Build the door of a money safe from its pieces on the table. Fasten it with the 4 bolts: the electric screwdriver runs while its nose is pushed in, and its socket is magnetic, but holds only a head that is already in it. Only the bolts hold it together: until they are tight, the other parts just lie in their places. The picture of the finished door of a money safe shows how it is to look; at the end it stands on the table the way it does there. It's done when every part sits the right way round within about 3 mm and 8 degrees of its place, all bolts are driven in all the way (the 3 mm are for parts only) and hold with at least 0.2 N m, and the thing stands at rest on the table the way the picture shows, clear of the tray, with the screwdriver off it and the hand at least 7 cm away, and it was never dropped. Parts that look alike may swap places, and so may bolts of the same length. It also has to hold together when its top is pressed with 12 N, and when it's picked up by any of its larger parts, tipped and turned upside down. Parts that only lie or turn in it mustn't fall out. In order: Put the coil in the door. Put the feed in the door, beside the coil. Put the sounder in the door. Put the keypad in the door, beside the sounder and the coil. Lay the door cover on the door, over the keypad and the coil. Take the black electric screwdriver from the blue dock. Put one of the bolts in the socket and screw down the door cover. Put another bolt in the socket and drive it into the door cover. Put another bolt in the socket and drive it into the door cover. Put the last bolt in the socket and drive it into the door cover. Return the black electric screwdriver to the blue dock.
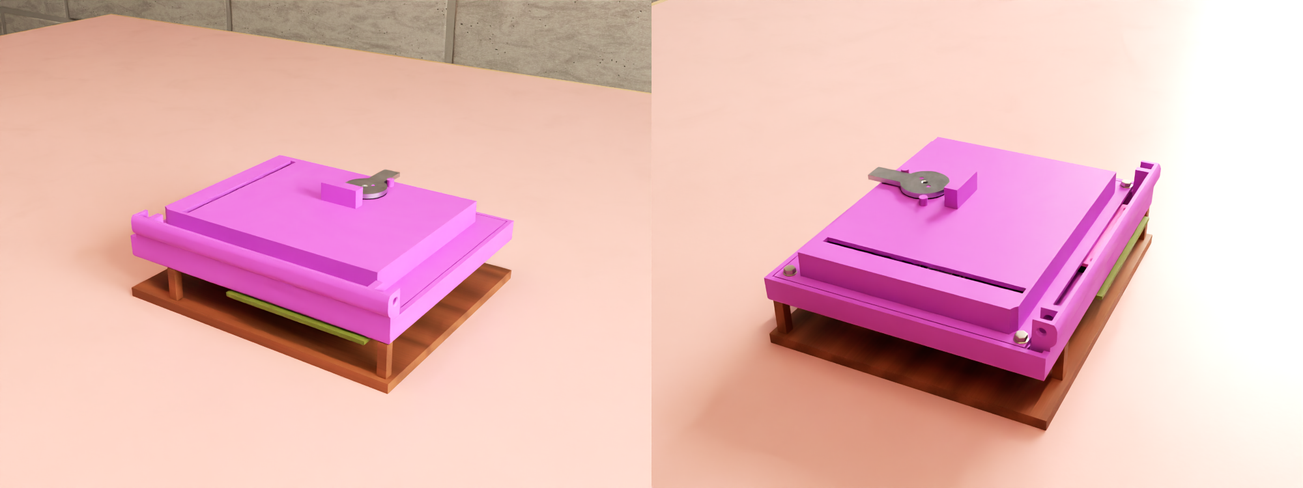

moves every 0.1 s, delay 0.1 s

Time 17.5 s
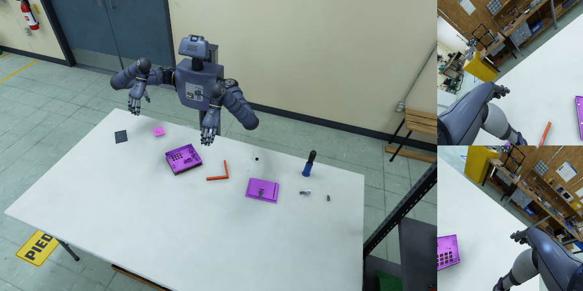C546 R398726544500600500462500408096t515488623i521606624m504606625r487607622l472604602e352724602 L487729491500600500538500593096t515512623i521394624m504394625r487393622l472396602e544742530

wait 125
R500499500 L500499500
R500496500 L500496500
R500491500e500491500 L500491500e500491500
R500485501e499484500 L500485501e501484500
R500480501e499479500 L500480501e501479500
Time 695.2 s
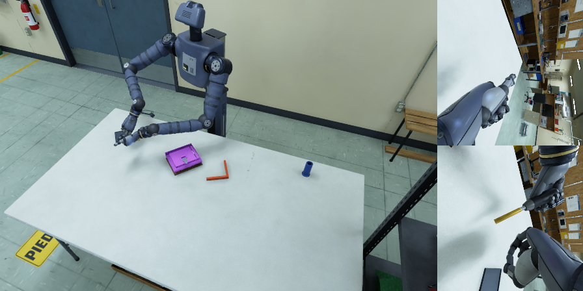C546 R354801570450587505491500400000t518539606i519552607m507545563r490543556l478542551e353738665 L351771535407480530535434566000t565405580i522468565m505471562r489472561l472462571e480769563

L501509499
hold
hold
hold
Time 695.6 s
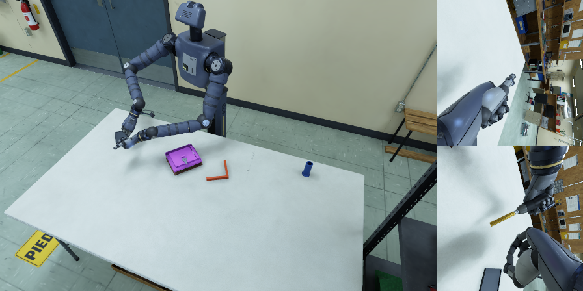C546 R354801570450587505491500400000t518539606i519552607m507545563r490543556l478542551e353738665 L350775535406481530534433566000t565405580i522468565m505471562r489472561l472462571e480768563

hold
hold
L500499500501500499500
hold
hold
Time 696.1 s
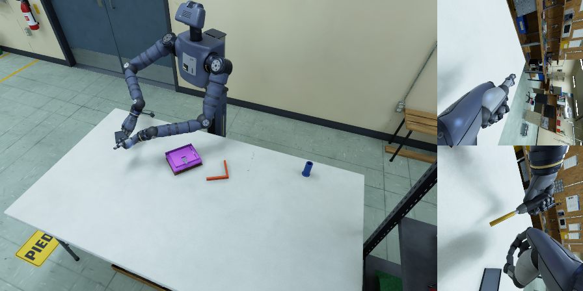C546 R354801570450587505491500400000t518539606i519552607m507545563r490543556l478542551e353738665 L350775535406482530534433565000t565405580i522468565m505471562r489472561l472462571e479768563

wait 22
Rt499503498
hold
hold
hold
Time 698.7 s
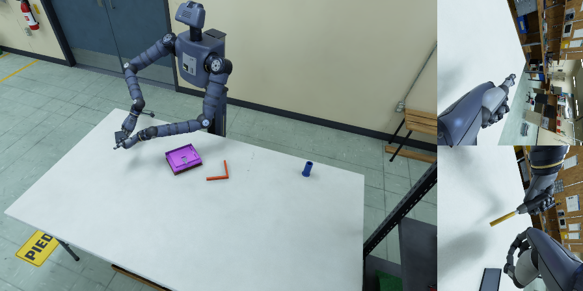C546 R354801570450587505491500400000t518539606i519552607m507545563r490543556l478542551e353738665 L350775535406482530534432565000t565405580i522468565m505471562r489472561l472462571e479768563

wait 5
R502501501500498501500
R506502501501494502500
R510503501503489503500
R512504501504485504500
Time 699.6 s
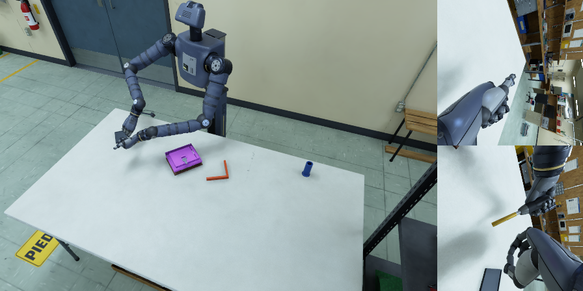C546 R355802570449586503496501400000t518539606i519552607m507545563r490543556l478542551e353738666 L350775535406482530534432565000t565405580i522468565m505471562r489472561l472462571e479768563

R513505502504483504500
R515505503504483504500
R515504503504483504500
R514504503504483505500
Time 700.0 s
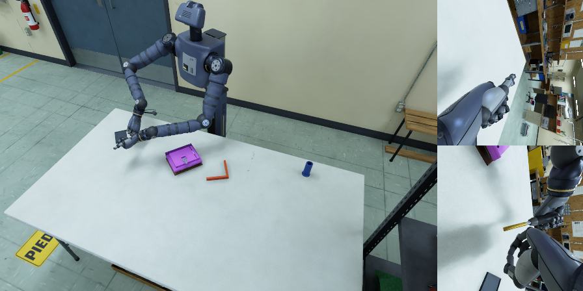C546 R361804570444583495519508402000t518539606i519552607m507545563r490543556l478542551e352736666 L350775535406482530534432565000t565405580i522468565m505471562r489472561l472462571e479768563

R513504501504483505500e497490495
R512506499504483504500
R511506498504483504500
R510508497505483504500t501503499
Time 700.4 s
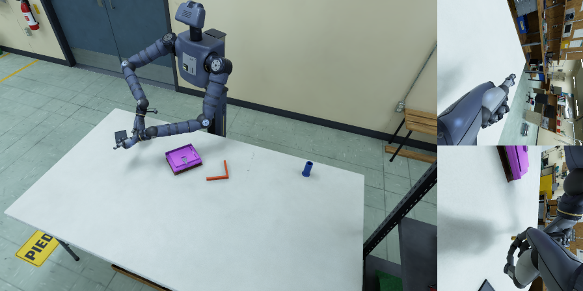C546 R367806570440579485543516411000t518539606i519552607m507545563r490543556l478542551e351732665 L350775535406482530534432565000t565405580i522468565m505471562r489472561l472462571e479768563

R509508495504484504500
R508507495504484504500
R508507496504484504500
R507507495504484504500
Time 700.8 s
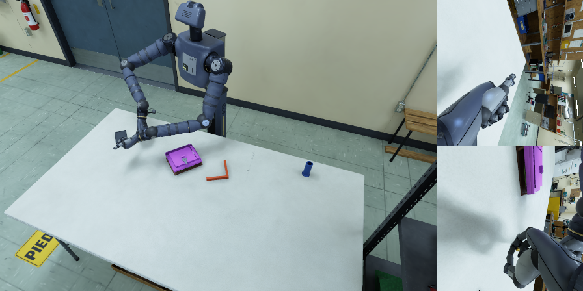C546 R371809568440576474564526428000t518539606i519552607m507545563r490543556l478542551e351728658 L350775535406482530534432565000t565405580i522468565m505471562r489472561l472462571e479768563

R507507495504485504500
R505505493503487503500
R502503491503490502500
R498500491
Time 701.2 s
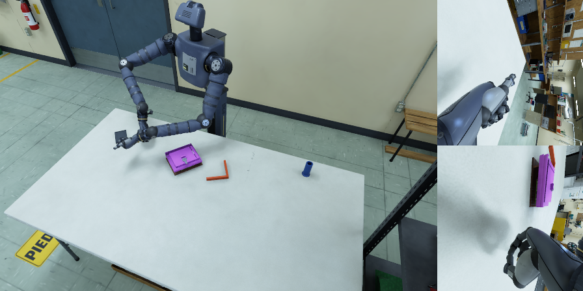C546 R373812565443574466576533445000t518539606i519552607m507545563r490543556l478542551e352723651 L350775535406482530534432565000t565405580i522468565m505471562r489472561l472462571e479768563

R497499493
R498498497500500500500
hold
hold
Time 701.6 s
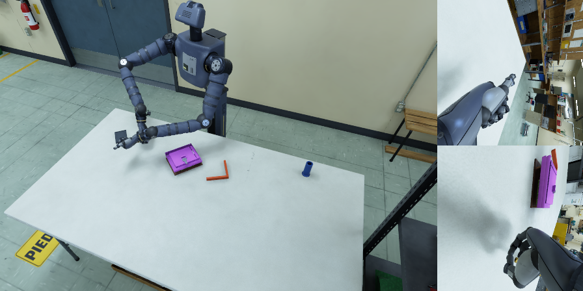C546 R372812562443575465578534447000t518539606i519552607m507545563r490543556l478542551e353721649 L350775535406482530534432565000t565405580i522468565m505471562r489472561l472462571e479768563

hold
hold
hold
hold
R500500501
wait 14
R500500500500499500500
R500499500499497497500
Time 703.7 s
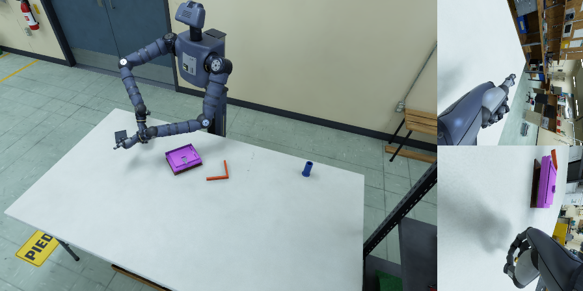C546 R372812562443575465578534447000t518539606i519552607m507545563r490543556l478542551e352721649 L350775535406482530534432565000t565405580i522468565m505471562r489472561l472462571e479768563

R500499501499495495500
R499499501499495495500
R500499501498495495500
R500499501499495495500
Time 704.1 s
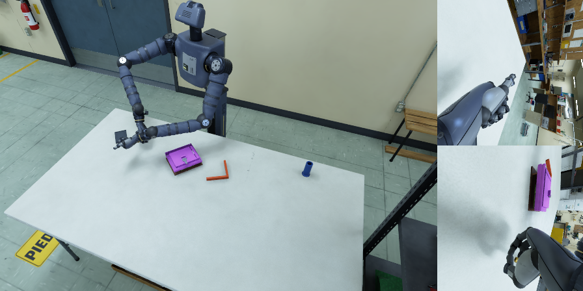C546 R373812562452578459584527453000t518539606i519552607m507545563r490543556l478542551e352717649 L350775535406482530534432565000t565405580i522468565m505471562r489472561l472462571e479768563

R499500501499496495500
R500500499499496496500
R500500500499497496500
R500499500499497497500
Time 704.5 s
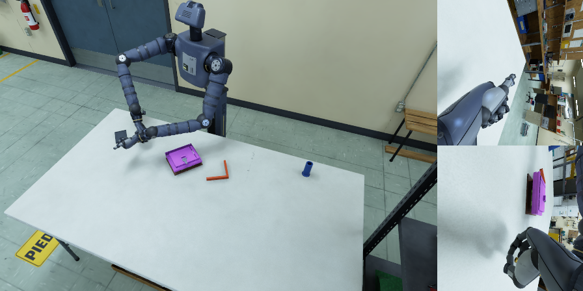C546 R373812562460580455588521457000t518539606i519552607m507545563r490543556l478542551e353710644 L350775535406482530534432565000t565405580i522468565m505471562r489472561l472462571e479768563

R500500500499497497500
R500499500499497497500
R499499500499497496500e508488486
R499499500499496496500e505494492 Le501500498
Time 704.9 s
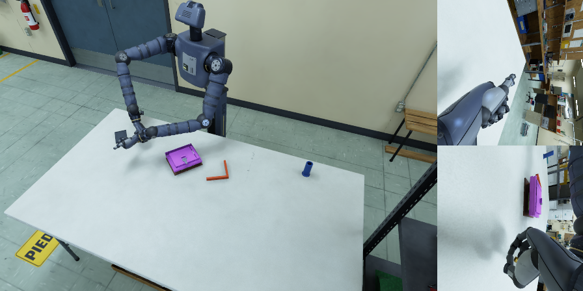C546 R373812562465581452591516461000t518539606i519552607m507545563r490543556l478542551e355706640 L350775535406481530534432565000t565405580i522468565m505471562r489472561l472462571e479768563

R500499500499495496500e501501499
R500501501500495495500e499504501 Le500504501
R499499501499496495500
R500501502499496495500
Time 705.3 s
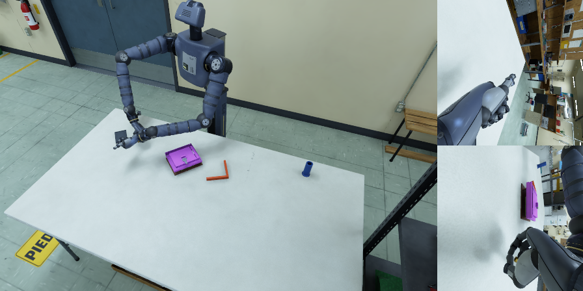C546 R373812562475582449594508468000t518539606i519552607m507545563r490543556l478542551e355705638 L350776535406482530534432565000t565405580i522468565m505471562r489472561l472462571e480768563

R499498500499496496500e500503501
R500500500499495495500 Le500500500
R499500501498495494500
R500501501498494494500
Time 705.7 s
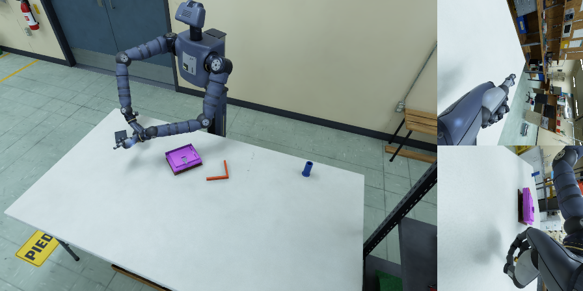C546 R373812562486583446597500474000t518539606i519552607m507545563r490543556l478542551e355707639 L350776535406482530534432565000t565405580i522468565m505471562r489472561l472462571e480768562

R499499500499494494500e501509500
R500500500499493494500 L500499500500500500500
R499500500498494493500e500515503
R500501500498494493500
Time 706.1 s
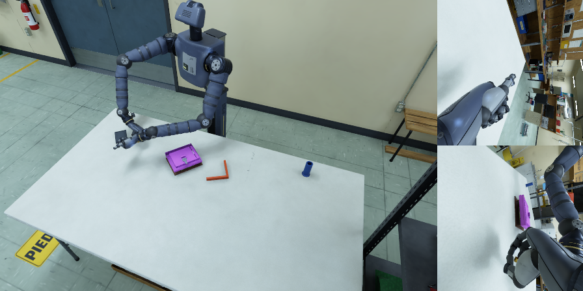C546 R373812562497582443598492483000t518539606i519552607m507545563r490543556l478542551e356710638 L350775535406481530534433565000t565405580i522468565m505471562r489472561l472462571e479767562

R498500500498494494500e502516502
R499499500498494494500
R500500501499495494500
R501500500
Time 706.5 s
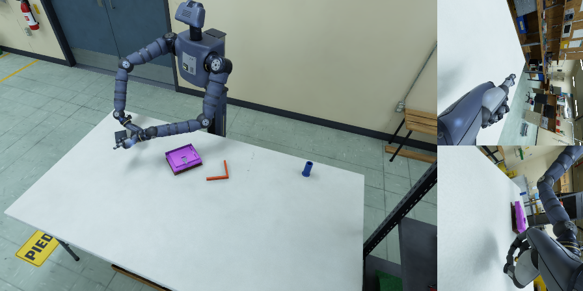C546 R373812562510581442598482492000t518539606i519552607m507545563r490543556l478542551e357717639 L350775535406481530534433565000t565405580i522468565m505471562r489472561l472462571e479767562

Rt500504498
hold
hold
hold
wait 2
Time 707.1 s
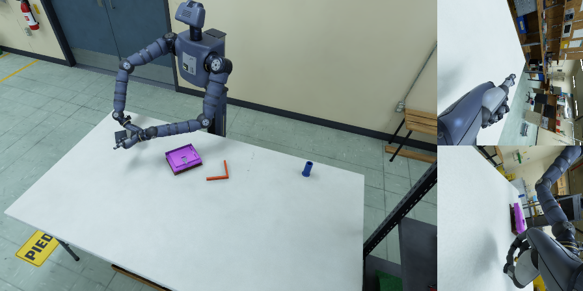C546 R373812562512580442598480493000t518539606i519551607m507545563r490543556l478542551e358718639 L350775535406481530534433565000t565405580i522468565m505471562r489472561l472462571e480767562

hold
hold
hold
R500500501500499500500
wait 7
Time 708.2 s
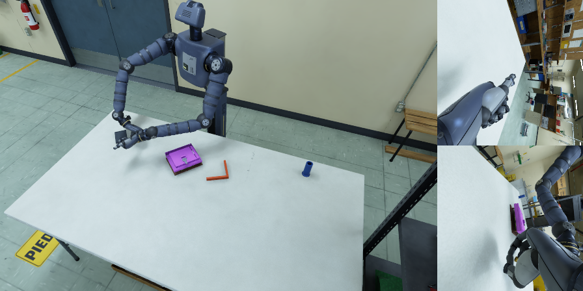C546 R373812562513580442598480494000t518539606i519551607m507545563r490543556l478542551e358719639 L350775535406481530534433565000t565405580i522468565m505471562r489472561l472462571e480767562

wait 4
R500498499e498503503
R500497497
R500497497
R501497497e499503501
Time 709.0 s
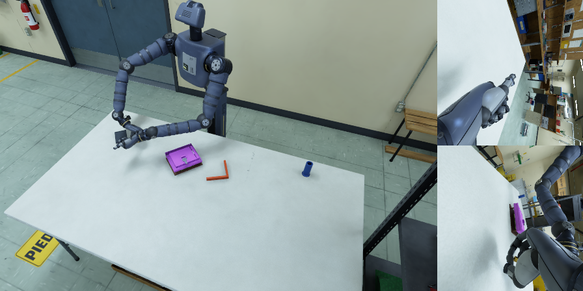C546 R373811561513580442598480494000t518539606i519551607m507545563r490543556l478542551e357719639 L350775535406481530534433565000t565405580i522468565m505471562r489472561l472462571e479767562

R501498498
R501498499
R501497500e498502503
R500497500t499504498
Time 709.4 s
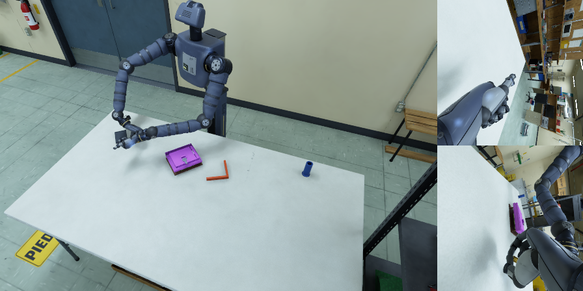C546 R374810560513580442598480494000t519539606i519551607m507545563r490543556l478542551e357720640 L350775535406481530534433565000t565405580i522468565m505471562r489472561l472462571e480767562

R499499501
R498499501e498504504
R498499500
R499500499
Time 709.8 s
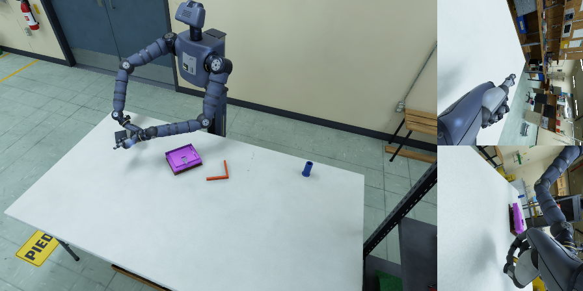C546 R373810561513580442598480494000t518539606i519551607m507545563r490543556l478542551e356721642 L350775535406481530534433565000t565405580i522468565m505471562r489472561l472462571e479767562

R500500498
R501500498
R502499498
R502499498
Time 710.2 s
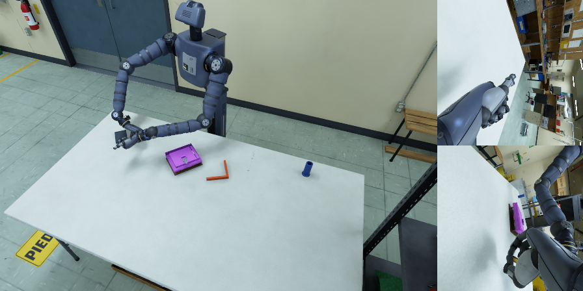C546 R373810560513580442598480494000t518539606i519551607m507545563r490543556l478542551e357721641 L350775535406481530534433566000t565405580i522468565m505471562r489472561l472462571e480767562

hold
R501498499
R501497500
R499496501
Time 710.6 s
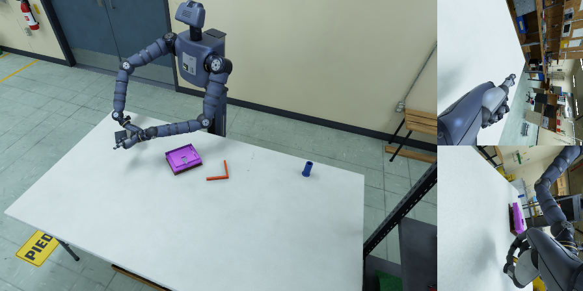C546 R374810560513580442598480494000t519539606i519551607m507545563r490543556l478542551e357721641 L350775535406482530534433566000t565405580i522468565m505471562r489472561l472462571e480767562

hold
R498498500t499505497
R499499499i501496498 L501501501
R501500498
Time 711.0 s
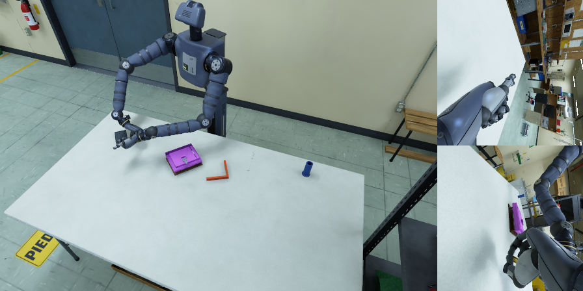C546 R373810560513580442598480494000t519539606i520552607m507545563r490543556l478542551e356721642 L350775535406481530534433565000t565405580i522468565m505471562r489472561l472462571e479767562

R501500498501504504500
R501499498502509509500i500496498
R502498499503512512500
R502498500503512513500
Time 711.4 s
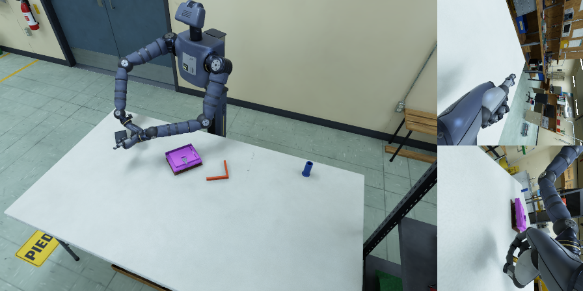C546 R373810559501582443598489485000t519539606i519552607m507545563r490543556l478542551e355718643 L350775535406481530535433566000t565405580i522468565m505471562r489472561l472462571e480767562

R501499500503512514500
R501499499503512513500
R502499499503512513500
R502499499503512513500
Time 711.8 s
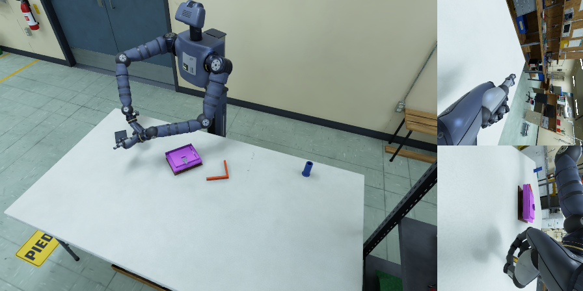C546 R373810560472582450593511466000t518539606i519552607m507545563r490543556l478542551e354708642 L350775535406481530535433566000t565405580i522468565m505471562r489472561l472462571e480767562

R501499499503512513500
R502499499504512513500
R502500499504512513500
R501500499503512513500e514495481
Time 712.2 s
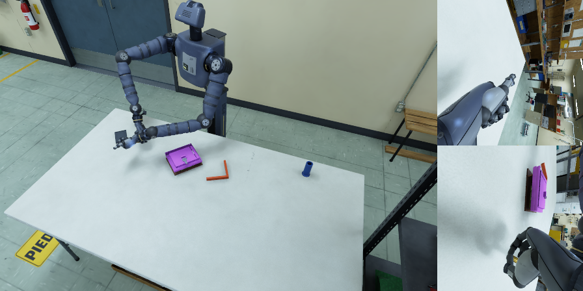C546 R372810560448576462581530451000t518539606i519552607m507545563r490543556l478542551e358702634 L350775535406482530534433565000t565405580i522468565m505471562r489472561l472462571e480767562

R501500499503512513500e513501484 Le499504503
R501500499503512513500e514504483
R501501499503512513500e514507484 Le500508504
R501498498503512513500e514510485
